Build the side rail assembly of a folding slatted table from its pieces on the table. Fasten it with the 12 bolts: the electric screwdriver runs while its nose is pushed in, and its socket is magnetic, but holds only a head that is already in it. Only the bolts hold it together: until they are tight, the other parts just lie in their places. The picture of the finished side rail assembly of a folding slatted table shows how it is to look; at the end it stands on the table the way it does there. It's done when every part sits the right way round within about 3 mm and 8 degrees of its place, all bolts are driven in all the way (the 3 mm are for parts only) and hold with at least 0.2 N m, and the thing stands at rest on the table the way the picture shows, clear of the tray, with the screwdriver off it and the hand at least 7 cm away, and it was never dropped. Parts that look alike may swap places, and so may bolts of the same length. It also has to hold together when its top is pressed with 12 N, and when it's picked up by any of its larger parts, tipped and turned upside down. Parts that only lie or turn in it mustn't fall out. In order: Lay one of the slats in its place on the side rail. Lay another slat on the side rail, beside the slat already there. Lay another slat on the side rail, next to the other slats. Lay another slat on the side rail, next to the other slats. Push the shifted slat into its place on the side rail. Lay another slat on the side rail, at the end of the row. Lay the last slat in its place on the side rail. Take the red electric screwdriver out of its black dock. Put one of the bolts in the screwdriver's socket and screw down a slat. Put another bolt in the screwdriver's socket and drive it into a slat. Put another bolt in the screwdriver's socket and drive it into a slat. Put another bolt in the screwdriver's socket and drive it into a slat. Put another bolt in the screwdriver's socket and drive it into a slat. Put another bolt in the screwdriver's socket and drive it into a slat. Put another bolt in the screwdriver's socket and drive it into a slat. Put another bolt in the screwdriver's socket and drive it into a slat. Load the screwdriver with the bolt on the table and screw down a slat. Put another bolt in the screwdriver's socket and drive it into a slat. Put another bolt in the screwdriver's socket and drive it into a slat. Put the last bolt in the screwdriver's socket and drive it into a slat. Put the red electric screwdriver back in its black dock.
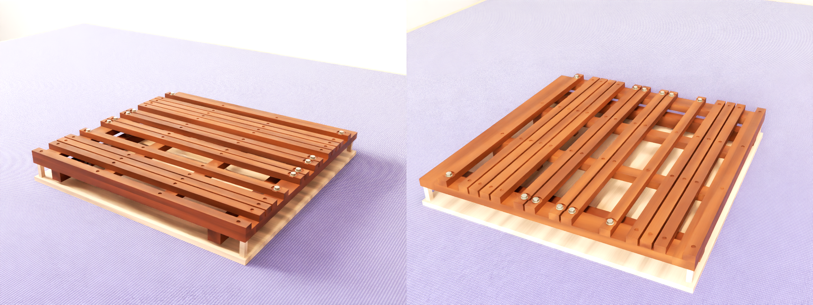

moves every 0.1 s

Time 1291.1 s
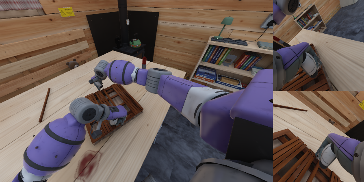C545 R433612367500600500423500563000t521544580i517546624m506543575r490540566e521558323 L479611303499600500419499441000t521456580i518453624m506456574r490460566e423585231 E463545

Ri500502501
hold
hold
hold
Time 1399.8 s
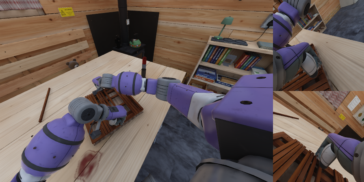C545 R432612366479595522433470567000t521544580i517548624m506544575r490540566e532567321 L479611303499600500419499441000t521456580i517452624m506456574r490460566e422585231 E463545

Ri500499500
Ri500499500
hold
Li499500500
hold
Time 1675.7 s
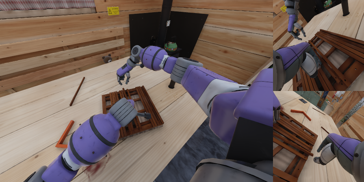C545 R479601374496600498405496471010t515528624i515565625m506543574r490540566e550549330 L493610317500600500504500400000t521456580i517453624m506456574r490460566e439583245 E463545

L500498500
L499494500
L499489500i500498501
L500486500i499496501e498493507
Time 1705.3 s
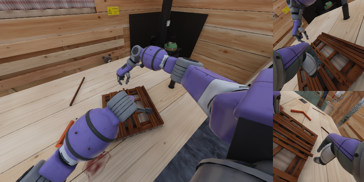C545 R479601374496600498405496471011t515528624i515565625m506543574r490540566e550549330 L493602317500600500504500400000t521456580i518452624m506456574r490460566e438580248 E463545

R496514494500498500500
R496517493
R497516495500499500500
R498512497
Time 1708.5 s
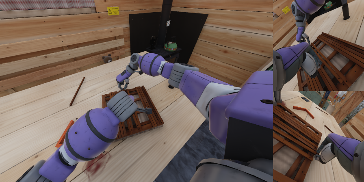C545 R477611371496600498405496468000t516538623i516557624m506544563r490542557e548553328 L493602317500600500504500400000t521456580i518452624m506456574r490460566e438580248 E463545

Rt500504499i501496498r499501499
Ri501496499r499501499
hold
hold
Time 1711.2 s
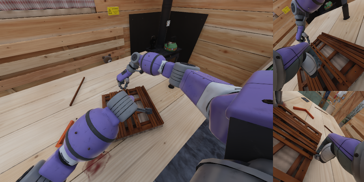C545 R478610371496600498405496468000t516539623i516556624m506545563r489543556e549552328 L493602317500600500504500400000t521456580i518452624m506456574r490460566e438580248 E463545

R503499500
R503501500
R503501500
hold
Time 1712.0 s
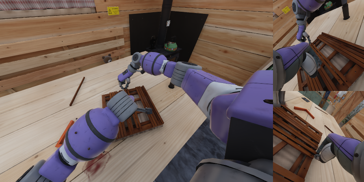C545 R479610371496600498405496468000t516538623i516556624m506545563r489543556e550552328 L493602317500600500504500400000t521456580i518452624m506456574r490460566e438580248 E463545

hold
hold
Rt500506498
hold
hold
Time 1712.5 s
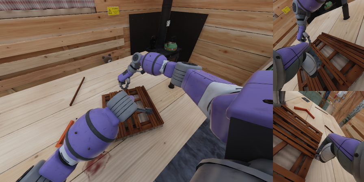C545 R480610371496600498405496468000t516539624i516557624m506545563r489543556e550552328 L493602317500600500504500400000t521456580i518452624m506456574r490460566e438580248 E463545

hold
hold
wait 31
Ri501495499
hold
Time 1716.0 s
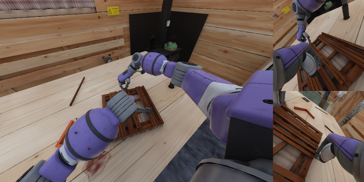C545 R480610371496600498405496468000t515539623i516557625m506545563r489543556e550552328 L493602317500600500504500400000t521456580i518452624m506456574r490460566e438580248 E463545

hold
Ri501493498
Rt500506498
hold
hold
hold
hold
hold
hold
hold
hold
hold
hold
hold
hold
hold
hold
hold
hold
Rt501506498
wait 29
Ri501493498
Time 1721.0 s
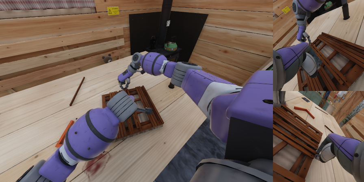C545 R480610371496600498405496468000t516539623i516557625m506545563r489543556e550552328 L493602317500600500504500400000t521456580i518452624m506456574r490460566e438580248 E463545

hold
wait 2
Rt500505498
hold
Rt500506498i501492497
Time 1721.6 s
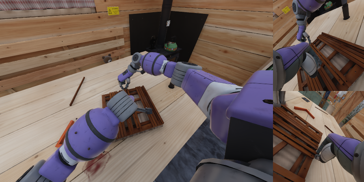C545 R480610371496600498405496468000t515539623i516556625m506545563r489543556e550552328 L493602317500600500504500400000t521456580i518452624m506456574r490460566e438580248 E463545

hold
hold
Ri501494498
hold
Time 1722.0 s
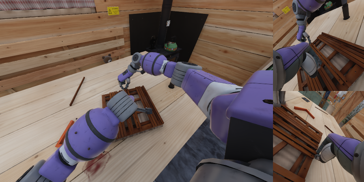C545 R480610371496600498405496468000t515538623i516556625m506545563r489543556e550552328 L493602317500600500504500400000t521456580i518452624m506456574r490460566e438580248 E463545

hold
hold
hold
hold
hold
hold
hold
hold
hold
hold
hold
hold
hold
hold
hold
Rt501507498
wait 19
Ri501493498
hold
hold
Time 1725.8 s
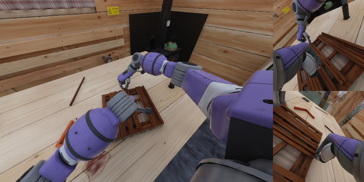C545 R480610371496600498405496468000t516539624i516556625m506545563r489543556e550552328 L493602317500600500504500400000t521456580i518452624m506456574r490460566e438580248 E463545

hold
hold
hold
hold
hold
hold
hold
hold
hold
hold
hold
hold
Rt500506498
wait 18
Ri501492497
hold
hold
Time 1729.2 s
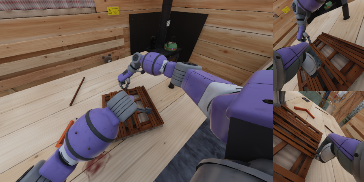C545 R480610371496600498405496468000t515538624i516556625m506545563r489543556e550552328 L493602317500600500504500400000t521456580i518452624m506456574r490460566e438580248 E463545

Ri501493497
hold
hold
hold
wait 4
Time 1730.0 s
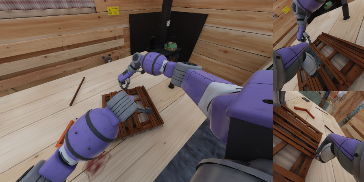C545 R480610371496600498405496468000t515538624i516556624m506545563r489543556e550552328 L493602317500600500504500400000t521456580i518452624m506456574r490460566e438580248 E463545

hold
hold
hold
hold
hold
Rt501507498
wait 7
Ri501494498
hold
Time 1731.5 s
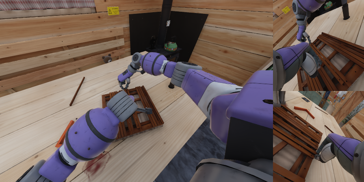C545 R480610371496600498405496468000t516538624i516556624m506545563r489543556e550552328 L493602317500600500504500400000t521456580i518452624m506456574r490460566e438580248 E463545

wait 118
Ri501494498
hold
hold
hold
hold
hold
hold
hold
hold
hold
R501500501
R502500501
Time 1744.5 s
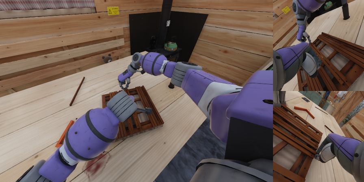C545 R480610371496600498405496468000t516538624i516556625m506545563r489543556e550552328 L493602317500600500504500400000t521456580i518452624m506456574r490460566e438580248 E463545

hold
R502501500
hold
Rt500507498
R500500500
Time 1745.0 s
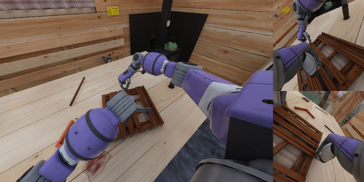C545 R480611371496600498405496468000t516538624i516556625m506545563r489543556e551552328 L493602317500600500504500400000t521456580i518452624m506456574r490460566e438580248 E463545

hold
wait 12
Rt500504499i500496499
Rt500501500i500499500
Rt500499500i500501500
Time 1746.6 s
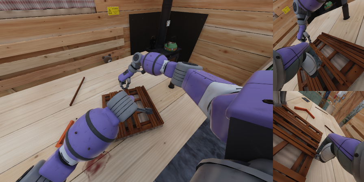C545 R480610371496600498405496468000t515538624i516557625m506545563r489543556e551552328 L493602317500600500504500400000t521456580i518452624m506456574r490460566e438580248 E463545

hold
Ri500499500
Ri500500499
Rt500499500i500501500
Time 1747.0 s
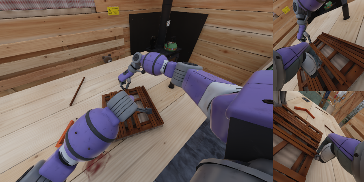C545 R480611371496600498405496468000t515537624i516558625m506545563r489543556e551552328 L493602317500600500504500400000t521456580i518452624m506456574r490460566e438580248 E463545

hold
Rt500497500i500503500
Rt500497500i500502500m500500502r500499502
Rt500496500m500501504r500499505
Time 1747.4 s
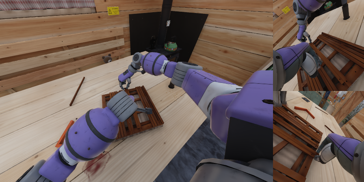C545 R480611371496600498405496468003t515534624i516560625m506545563r489543556e551552328 L493602317500600500504500400000t521456580i518452624m506456574r490460566e438580248 E463545

Ri499502500m500499505r501497506
Rt500497500i499503500m500498507r501498506
Rm500499505r500499505
R500500502t500498501i500502501r500500504
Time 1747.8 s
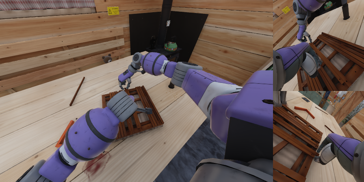C545 R480611371496600498405496468008t515531624i515563625m506544571r490540564e551552328 L493602317500600500504500400000t521456580i518452624m506456574r490460566e438580248 E463545

R498500506m500500502
R497500509t500499500m500500502
R497500510
R497500509m500500502
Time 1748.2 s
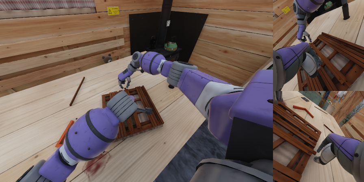C545 R479611375496600498405496468009t515530624i515564626m507544573r490540566e546552329 L493602317500600500504500400000t521456580i518452624m506456574r490460566e438580248 E463545

hold
hold
hold
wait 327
R501500501
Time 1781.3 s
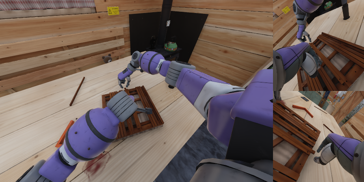C545 R479611376496600498405496468009t515530624i515564626m507544574r490540566e544552329 L493602317500600500504500400000t521456580i518452624m506456574r490460566e438580248 E463545

R504500502
R508501502
R510501502
R510500501
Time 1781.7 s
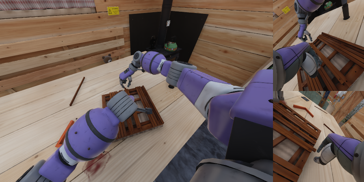C545 R482611377496600498405496468009t515530624i515564626m507544574r490540566e546552329 L493602317500600500504500400000t521456580i518452624m506456574r490460566e438580248 E463545

R506500500
R503500498
R501500497
R501501497
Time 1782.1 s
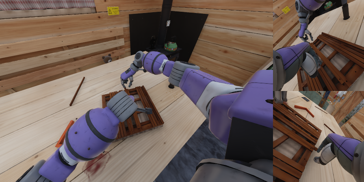C545 R484611376496600498405496468009t515530624i515564626m507544574r490540566e548552329 L493602317500600500504500400000t521456580i518452624m506456574r490460566e438580248 E463545

R501501497
R501500496
R501500497
R501500497
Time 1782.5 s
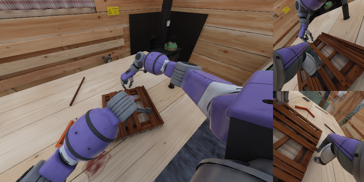C545 R484611375496600498405496468009t515530624i515564626m507544574r490540566e550552328 L493602317500600500504500400000t521456580i518452624m506456574r490460566e438580248 E463545

R501500497
R501500497
R501500497
R500500498
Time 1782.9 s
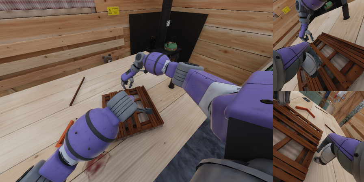C545 R484611373496600498405496468009t515530624i515564626m507544574r490540566e552553328 L493602317500600500504500400000t521456580i518452624m506456574r490460566e438580248 E463545

R500500498
hold
R501500499
R501500499
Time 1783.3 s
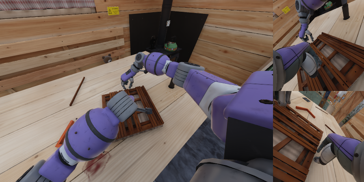C545 R484611373496600498405496468009t515530624i515564626m507544574r490540566e553553328 L493602317500600500504500400000t521456580i518452624m506456574r490460566e438580248 E463545

R501500499
R501500499
hold
hold
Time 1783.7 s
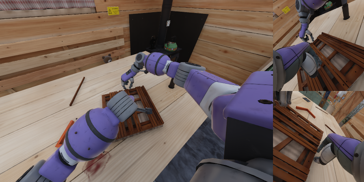C545 R485611372496600498405496468009t515530624i515564625m507544574r490540566e553553328 L493602317500600500504500400000t521456580i518452624m506456574r490460566e438580248 E463545

hold
hold
hold
Ri499500499
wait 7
R499500501
hold
R499499502
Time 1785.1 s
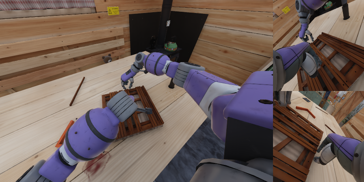C545 R485611373496600498405496468009t515530624i515564625m507544574r490540566e553553328 L493602317500600500504500400000t521456580i518452624m506456574r490460566e438580248 E463545

R499498503
R499497504
R499496504
R500496502
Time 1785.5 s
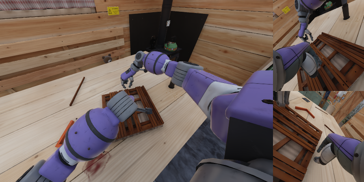C545 R484609374496600498405496468009t515530624i515564625m507544574r490540566e551552328 L493602317500600500504500400000t521456580i518452624m506456574r490460566e438580248 E463545

hold
hold
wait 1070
R500497500
R500487500
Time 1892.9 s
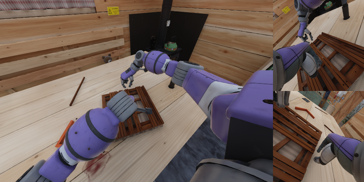C545 R484608374496600498405496468009t515530624i515564625m507544574r490540566e551552328 L493602317500600500504500400000t521456580i518452624m506456574r490460566e438580248 E463545

R502474498500502501500i500501500
R506462492498507505500e532486498
R512456484496513509500t500499500
R518456474493519513500 L501500500
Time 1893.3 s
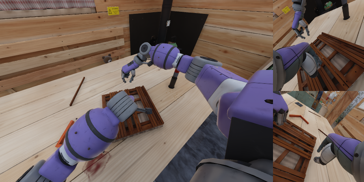C545 R487592369487599496403487482010t515529624i515565625m507544574r490540566e564547327 L493602317500600500504500400000t521456580i518452624m506456574r490460566e438580248 E463545

R521460467490522516500
R522460465488524517500
R522461465486524517500
R521462466485522516500
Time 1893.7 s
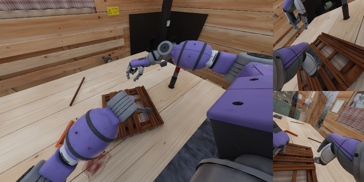C545 R495576355462592489408465518011t515529624i515565625m507544574r490540566e591538315 L493602317500600500504500400000t521456580i518452624m506456574r490460566e438580248 E463545

R520465468484521515500
R516473475486516512500
R510483484491510508500
R504492493495505504500
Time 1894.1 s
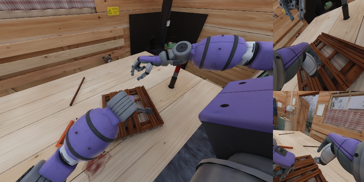C545 R500565345446583485421457543011t515529624i515565625m507544574r490540566e604524303 L493602317500600500504500400000t521456580i518452624m506456574r490460566e438580248 E463545

hold
hold
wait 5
Lt500500501i499499501
Lt500500511i498488503
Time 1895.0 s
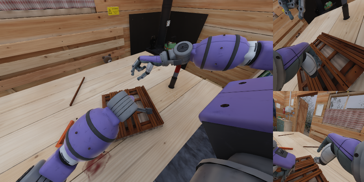C545 R500565345446583484421457544011t515529624i515565625m507544574r490540566e605523302 L493602317500600500504500400000t521456581i517452625m506456574r490460566e438580248 E463545

Lt497512533i497468504
Lt495538543i498455502
Lt495550531i499455497
Lt497544511i500469495
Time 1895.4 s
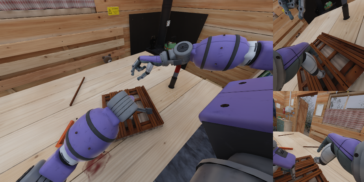C545 R500565345446583484421457544011t515529624i515565625m507544574r490540566e605523302 L493602317500600500504500400051t516496626i515404627m506456574r490460566e438580248 E463545

Lt499524499
Lt499510498
hold
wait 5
L500498500
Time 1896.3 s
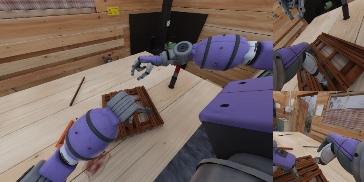C545 R500565345446583484421457544011t515529624i515565625m507544574r490540566e605523302 L493602317500600500504500400071t515512623i515395624m506456574r490460566e438580248 E463545

L500488500e495489508
L497476499501500500500t500493501i500503501e489481511
L485468493502499499500t500487501i500508501
L472469485503499498500t500486500i500511501
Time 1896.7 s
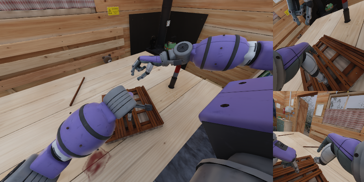C545 R500565345446583484421457544011t515529624i515565625m507544574r490540566e605523302 L491594316500600501505501400063t515505624i515399625m506456574r490460566e434575251 E463545

L460476479505499497500t500488495i500512499e463498476
L454484476506499496500t500489489i500512491
L452488475506499495500t501488484i501514484
L453488475506499496500t501490487i501511485
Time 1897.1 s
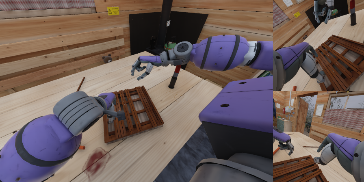C545 R500565345446582484421457544011t515529624i515565625m507544574r490540566e605523302 L473585307506599510507510401037t516489614i515417617m506456574r490460566e418576237 E463545

L453488475507499496500t501489492i501510491
L452489475507499496500t501490497i501510497e466493442
L450489474506499496500t500494499i501509499
L450488474506499495500t500498500
